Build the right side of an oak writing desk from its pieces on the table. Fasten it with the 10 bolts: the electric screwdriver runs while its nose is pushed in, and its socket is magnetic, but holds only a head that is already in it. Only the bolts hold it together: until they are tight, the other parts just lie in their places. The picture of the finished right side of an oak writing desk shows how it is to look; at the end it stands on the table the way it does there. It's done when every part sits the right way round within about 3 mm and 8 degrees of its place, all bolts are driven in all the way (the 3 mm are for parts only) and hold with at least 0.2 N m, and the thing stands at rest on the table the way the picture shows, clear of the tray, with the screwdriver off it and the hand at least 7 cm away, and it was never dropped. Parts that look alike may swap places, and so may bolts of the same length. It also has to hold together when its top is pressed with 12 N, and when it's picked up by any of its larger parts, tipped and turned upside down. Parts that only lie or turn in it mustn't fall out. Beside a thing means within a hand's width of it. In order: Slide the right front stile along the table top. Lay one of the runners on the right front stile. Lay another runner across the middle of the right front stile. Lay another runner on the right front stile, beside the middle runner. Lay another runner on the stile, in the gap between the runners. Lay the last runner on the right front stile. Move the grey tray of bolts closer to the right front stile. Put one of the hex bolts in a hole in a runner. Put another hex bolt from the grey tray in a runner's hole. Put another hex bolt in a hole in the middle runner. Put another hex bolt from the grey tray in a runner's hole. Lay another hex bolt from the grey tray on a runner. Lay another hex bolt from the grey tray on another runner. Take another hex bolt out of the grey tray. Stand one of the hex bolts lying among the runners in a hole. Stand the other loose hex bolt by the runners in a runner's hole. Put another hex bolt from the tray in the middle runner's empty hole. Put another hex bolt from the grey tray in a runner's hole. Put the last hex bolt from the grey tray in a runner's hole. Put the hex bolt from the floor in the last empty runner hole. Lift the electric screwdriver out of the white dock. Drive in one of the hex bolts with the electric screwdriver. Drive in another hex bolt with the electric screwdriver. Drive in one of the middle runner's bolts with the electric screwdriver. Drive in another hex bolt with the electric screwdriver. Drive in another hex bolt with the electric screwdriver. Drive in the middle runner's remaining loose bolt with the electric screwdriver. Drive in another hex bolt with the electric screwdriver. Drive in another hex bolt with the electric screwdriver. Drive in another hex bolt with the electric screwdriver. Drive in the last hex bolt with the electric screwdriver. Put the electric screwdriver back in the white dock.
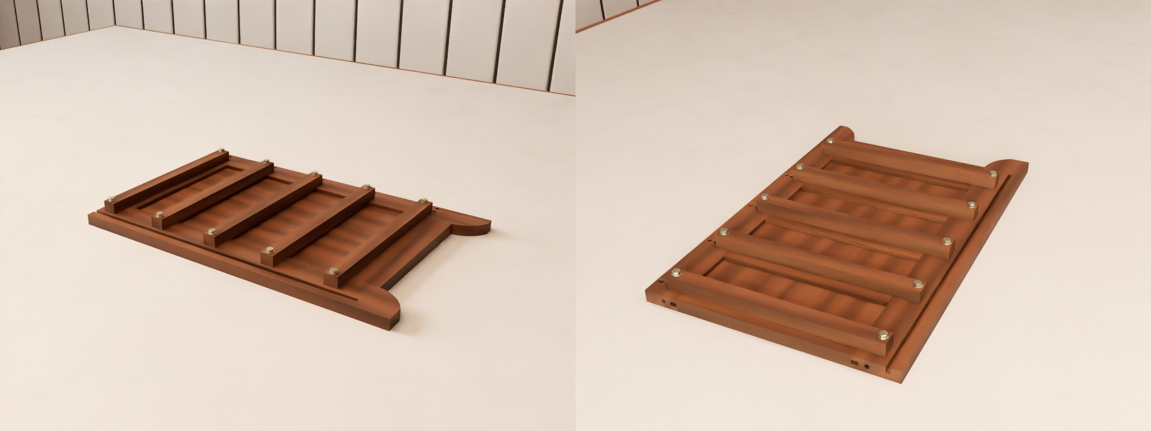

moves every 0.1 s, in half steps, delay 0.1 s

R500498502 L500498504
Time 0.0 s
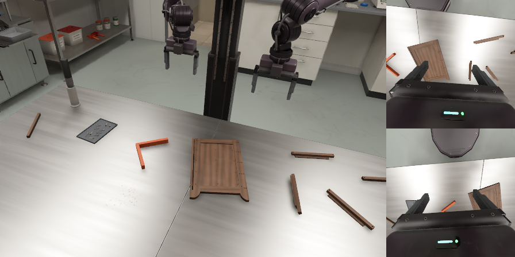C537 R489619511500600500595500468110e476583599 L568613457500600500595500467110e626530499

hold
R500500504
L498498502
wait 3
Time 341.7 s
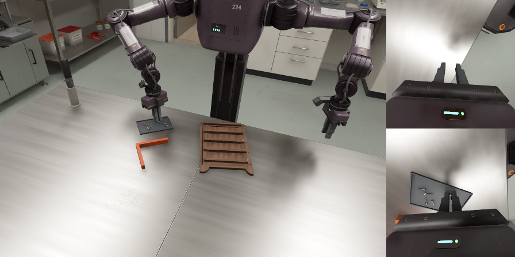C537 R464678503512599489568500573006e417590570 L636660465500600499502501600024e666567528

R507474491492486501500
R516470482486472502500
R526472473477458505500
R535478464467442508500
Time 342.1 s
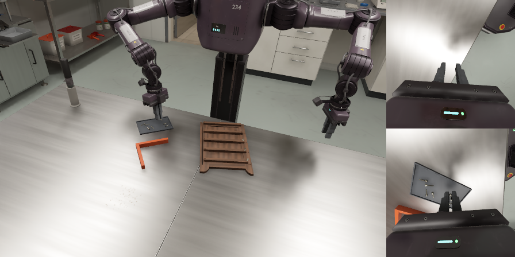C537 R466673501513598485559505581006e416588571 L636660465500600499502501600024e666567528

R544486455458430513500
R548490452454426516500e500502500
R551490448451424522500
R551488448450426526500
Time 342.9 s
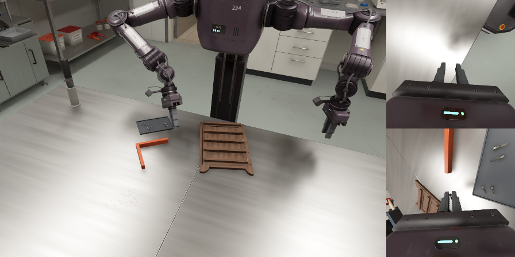C537 R487668479523579443454560566006e417591569 L636660465500600499502501600024e666568528

R549486450444442547500
R549486450443446551500
R548488454443450555500
R544488455445456556500
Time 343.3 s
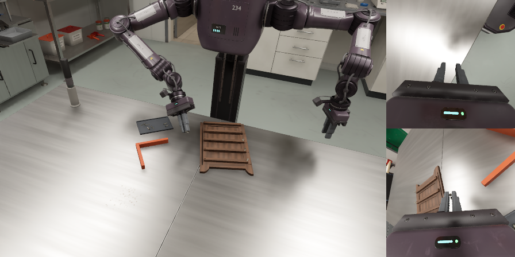C537 R499665466528559424412547504006e422597561 L636660465500600499502501600024e666568528

R539490459447464552500e530520449
R534496466456472543500
R527502475468480534500
R518506486479488522500
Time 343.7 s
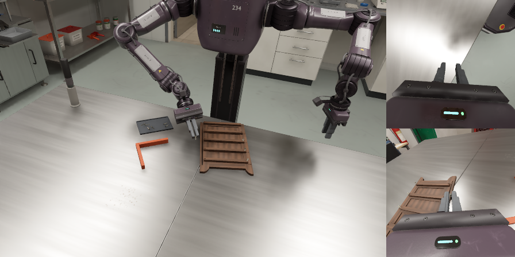C537 R507663458531542414405512472006e426600553 L636660465500600499502501600024e666568528

R510506497491494509500
R504506500
hold
hold
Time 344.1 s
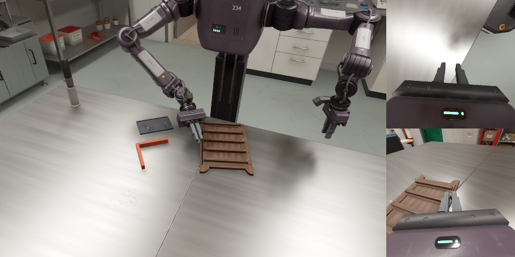C537 R510665455532537413406500466006e429602550 L636660465500600499502501600024e666568528

hold
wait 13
R502500496
R506500485
R512502471
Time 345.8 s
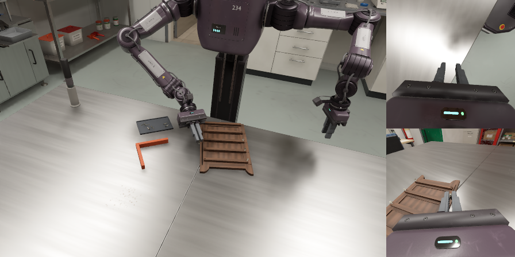C537 R510665454532537413406500466006e430603550 L636660465500600499502501600024e666568528

R515504462
R515506458
R515504458498500502500
R515504462
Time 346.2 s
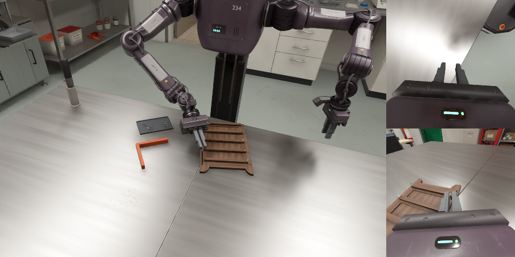C537 R514667445532537413406500466006e434604544 L636660465500600499502501600024e666568528

R512506469
R506506481
R501508492
R500508500
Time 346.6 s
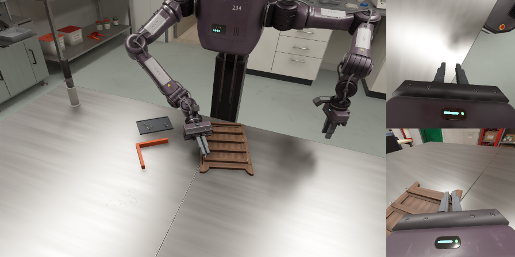C537 R516668439531536412406499466006e439606540 L636660465500600499502501600024e666568528

R500508504
R500506504
R500502502
R500500502
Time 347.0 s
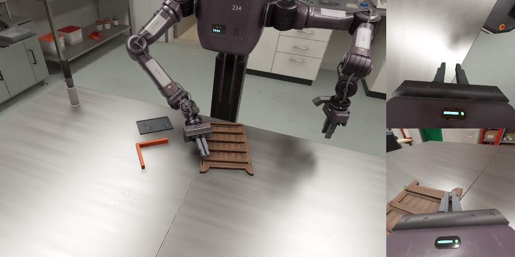C537 R516670439531536412406499466006e440607540 L636660465500600499502501600024e666568528

R500502502
hold
hold
hold
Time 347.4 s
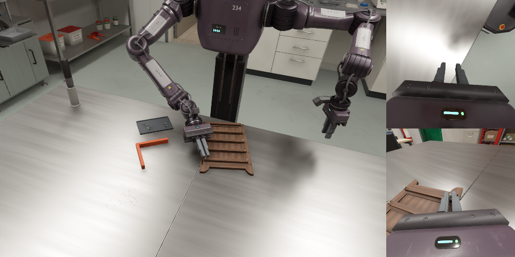C537 R516671439531536412406499466006e441607540 L636660465500600499502501600024e666568528

hold
hold
hold
hold
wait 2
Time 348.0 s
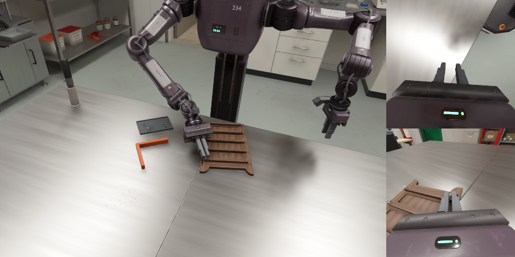C537 R516671439531536412406499466006e441607540 L636660465500600499502501600024e666568528

hold
hold
hold
hold
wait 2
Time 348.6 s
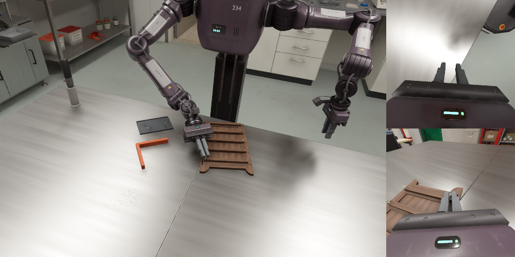C537 R516671439531536412406499466006e441607540 L636660465500600499502501600024e666568528

R498498502
R498498502500500500515
R498500502500500500510
hold
hold
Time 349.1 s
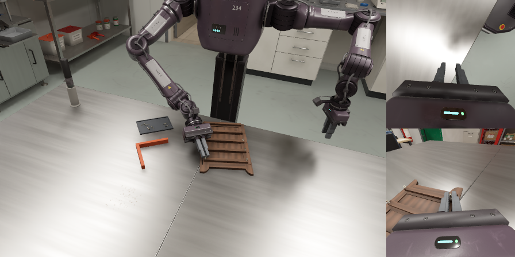C537 R516671439531536412406499466006e441607540 L636660465500600499502501600024e666568528

hold
hold
hold
hold
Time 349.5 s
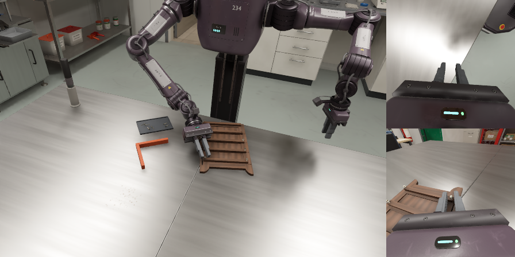C537 R516671439531536412406499466016e441607540 L636660465500600499502501600024e666568528

hold
hold
hold
hold
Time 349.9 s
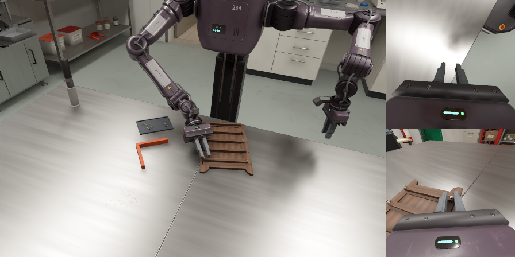C537 R516671439531536412406499466016e441607540 L636660465500600499502501600024e666568528

hold
hold
hold
hold
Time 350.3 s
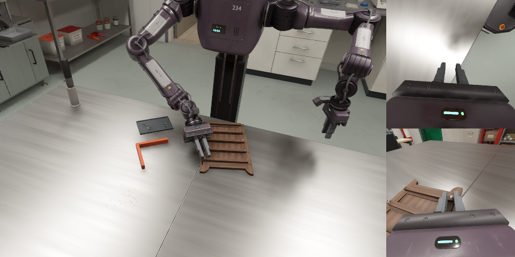C537 R516671439531536412406499466016e441607540 L636660465500600499502501600024e666568528

R500494504
R497490508
R495480509
R494472513500502498500
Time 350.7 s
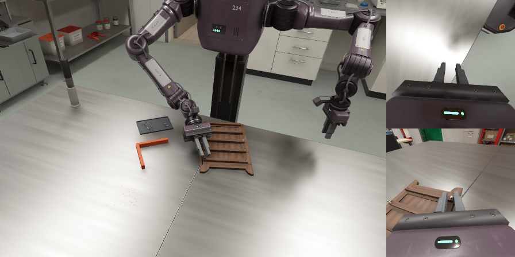C537 R516670440531537412406499466016e440607540 L636660465500600499502501600024e666568528

R488468519505504493500
R481468526514508488494
R472476531523514477500
R463486536533522464500
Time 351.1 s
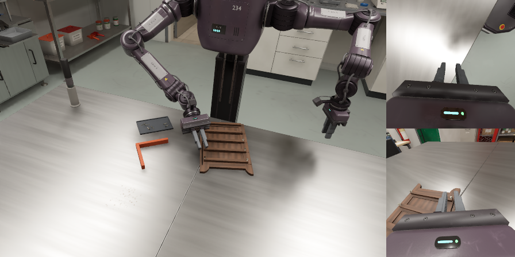C537 R513663444530541414405508471016e435604544 L636660465500600499502501600024e666568528

R455498541544530455504e467484538
R448506544551538450500
R446512546553544450500
R446514548553546450500
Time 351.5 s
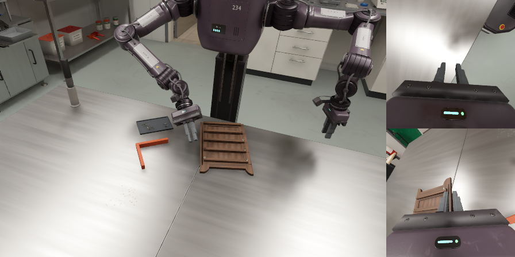C537 R502663453526559423411546505010e427601553 L636660465500600499502501600024e666567528

R446512548550550454500
R445512550550556458500
R447512550551560460500e493490507
R445512550549562464500
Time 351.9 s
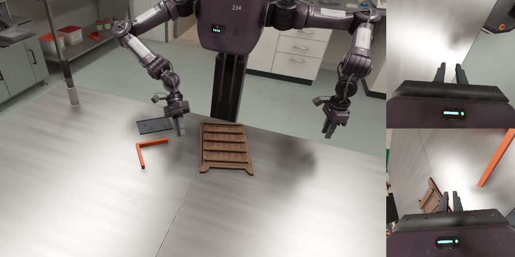C537 R490666463521577439443560556010e423599560 L636660465500600499502501600024e666567528

R443510549548564468500
R443512549548566472500
R443510549545570475500
R445510550545572481500
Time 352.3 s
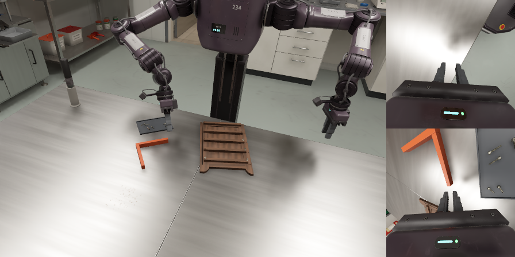C537 R478668474515590460494541591010e422598561 L636660465500600499502501600024e666567528

R445510550542574485500e502494482
R448510546540574489500e499478478
R452508542535566492500e495464475
R461504537529554496500e493458475
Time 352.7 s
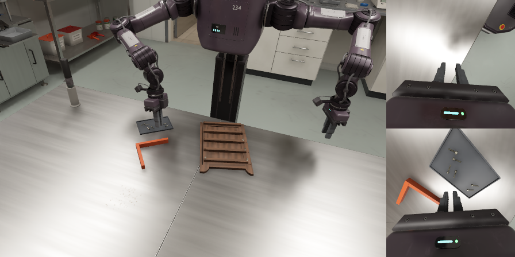C537 R466670484509598482548512587010e422595559 L636660465500600499502501600024e666567528

R472504529522540499500e497464479
R482502516514526500500e500474484
R491502509506512499500
hold
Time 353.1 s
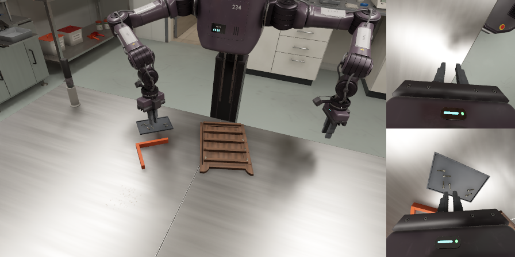C537 R461671489507600494570500572010e420587556 L636660465500600499502501600024e666567528

R500498502500500500500
R500498502
hold
hold
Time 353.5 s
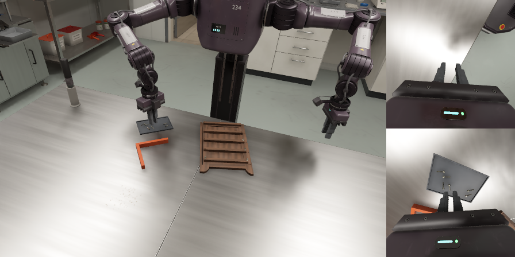C537 R461671489507600494570499571010e420587555 L636660465500600499502501600024e666567528

hold
hold
hold
hold
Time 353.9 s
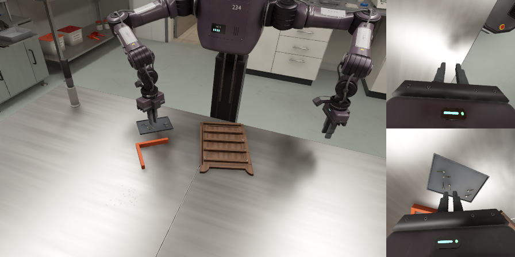C537 R461671489507600494570499571010e420587556 L636660465500600499502501600024e666567528

hold
hold
hold
hold
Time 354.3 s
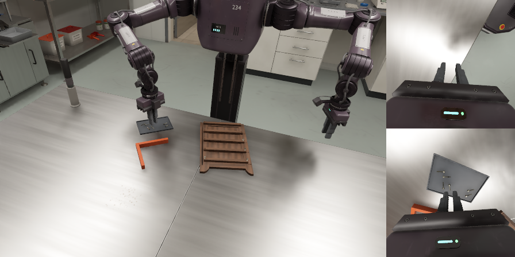C537 R461671489507600494570499571010e420587556 L636660465500600499502501600024e666567528

hold
hold
hold
hold
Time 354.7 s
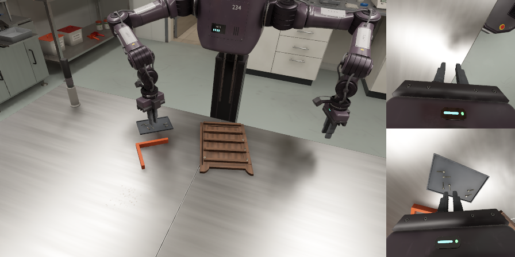C537 R461671489507600494570499571010e420587556 L636660465500600499502501600024e666567528

hold
hold
hold
hold
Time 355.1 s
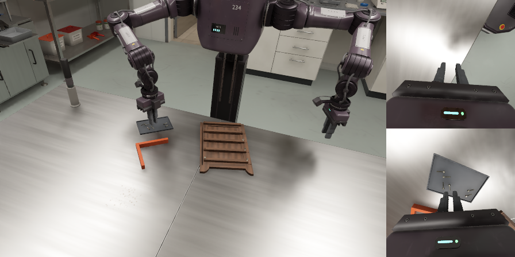C537 R461671489507600494570499571010e420587556 L636660465500600499502501600024e666567528

hold
hold
hold
hold
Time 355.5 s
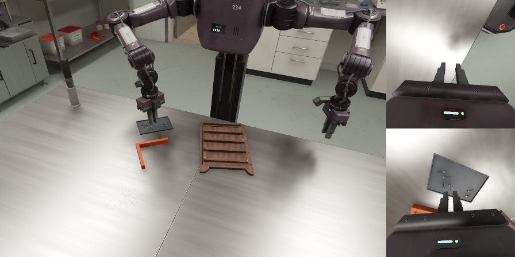C537 R461671489507600494570499571010e420587556 L636660465500600499502501600024e666567528

hold
hold
R498500502500502500504
R498500504500506500500e501494494
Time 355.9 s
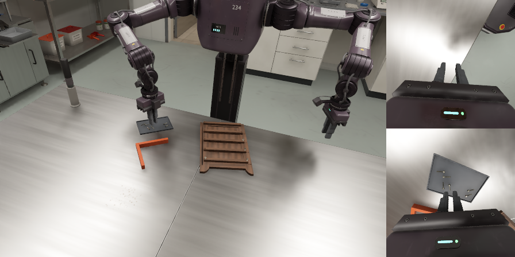C537 R461671489507600494570499571010e420587556 L636660465500600499502501600024e666567528

R495502505502510502500
R493504507504518502500e501488490
R495508509504526502500e502484486
R493508509504530502500e502484486
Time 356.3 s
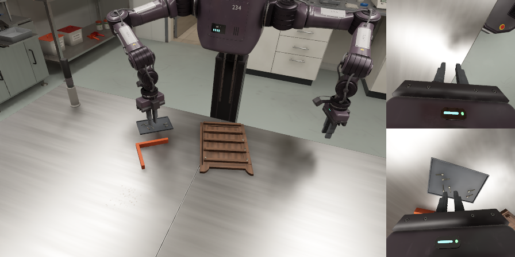C537 R460672490505600495578499563014e420586555 L636660465500600499502501600024e666567528

R493508511506532503500e504486484
R493508511506532503503e504486484
R493510511505532505500
R495510509503528504500
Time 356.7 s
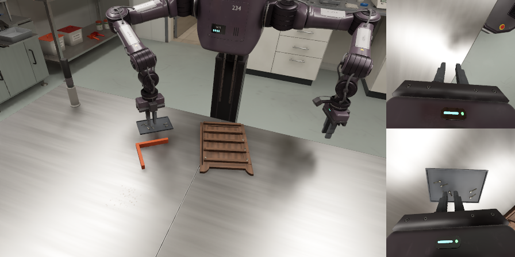C537 R458674492501600499591499542014e420582552 L636660465500600499502501600024e666568528

R495510507504522502500e505498489
R495510505502514500503
R496510503500508500494e503492490
R498508504
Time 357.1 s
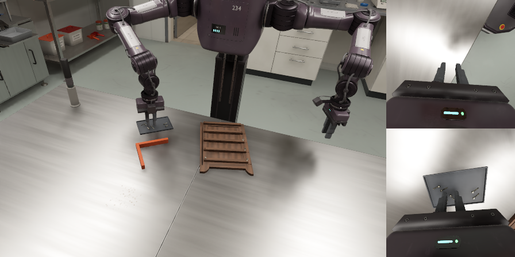C537 R458676493499600501596500529017e421582551 L636660465500600499502501600024e666568528

R500504502500500500500
R500502502500498500504
R500500502
R500498502500500500500
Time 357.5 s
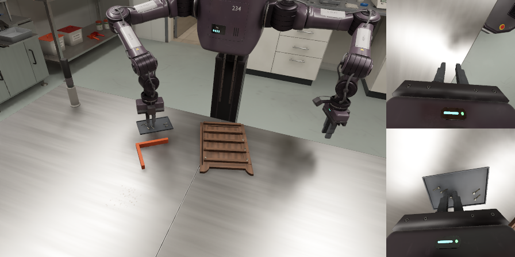C537 R457677493499600501596501528011e421581550 L636660465500600499502501600024e666568528

R500498502500500500496
hold
R500500502
R501500504
R503500506
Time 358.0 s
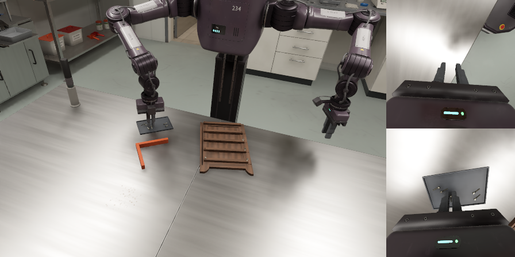C537 R458677493499600501596501528007e421581550 L636660465500600499502501600024e666568528

R503500506
R501500506500500500505
hold
R500500504
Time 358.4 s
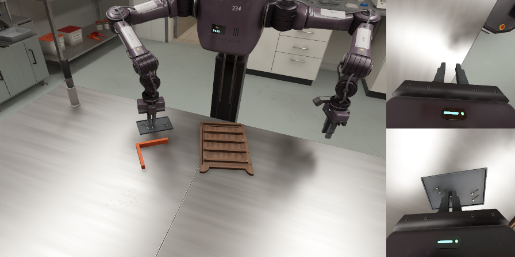C537 R458677493499600501596501528007e421581550 L636660465500600499502501600024e666568528

hold
R500498502
R500494502
R500488500
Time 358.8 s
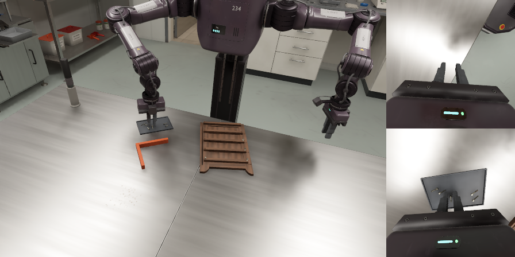C537 R458678494499600501596501528012e421581550 L636660465500600499502501600024e666568528

R500484500498492498500
R502482498496482498505
R505484495496474498500
R505488493494470497500
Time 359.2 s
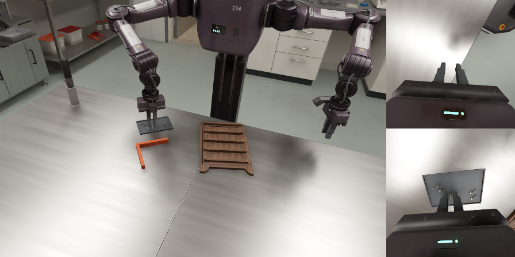C537 R459675493500600500594500535012e421580551 L636660465500600499502501600024e666568528

R505490493495466495500
R505490493495466495500
R505490493492466497500
R504490497492468497500
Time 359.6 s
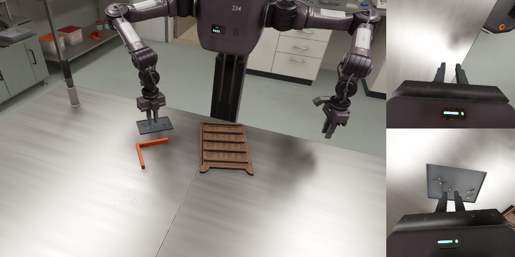C537 R460672491504600496582499557017e420579552 L636660465500600499502501600024e666568528

R502492498496476498503
R502494498498484498500
R500498498498492498500
hold
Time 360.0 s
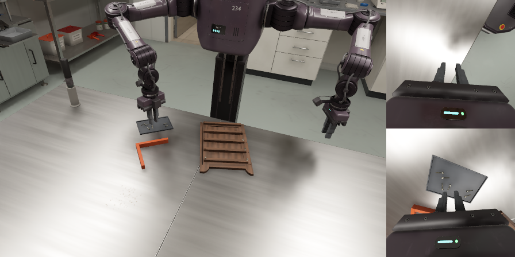C537 R461671490506600494570500571017e419578553 L636660465500600499502501600024e666568528

R500500504500500500494
hold
hold
hold
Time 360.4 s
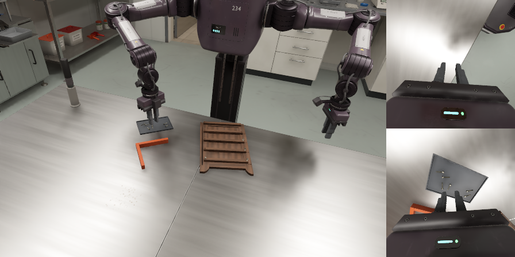C537 R461671490507600494569500572017e419578553 L636660465500600499502501600024e666568528

hold
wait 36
R498500504498506500500
R496504503498512500500
R495506505498522500500
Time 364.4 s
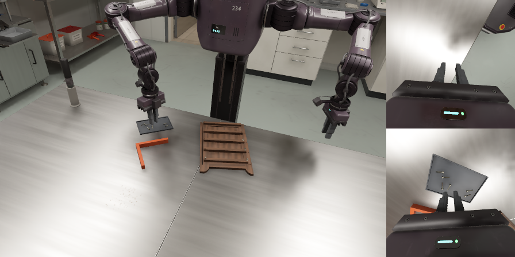C537 R461671490507600493571500571014e419578554 L636660465500600499502501600024e666568528

R495508507498528498500e497500506
R495510509498532498500
R493510509498532500500
R493510509498532500500
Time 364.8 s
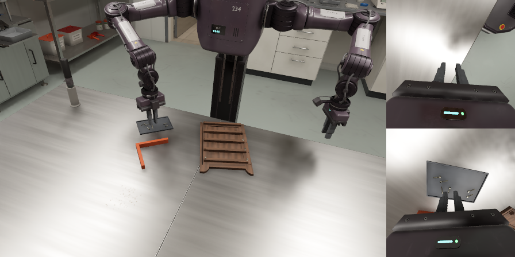C537 R460673491506599491583500555014e418579556 L636660465500600499502501600024e666568528

R495510509498532498500
R495510507496528498500
R495512507498524500500
R495512505498514500500
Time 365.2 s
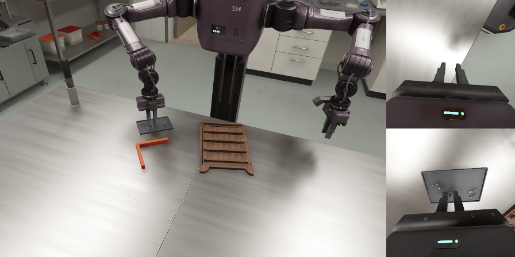C537 R459675492504599488594500535014e417581558 L636660465500600499502501600024e666568528

R498510502498506500500
R500508504500502500500
R500506502
hold
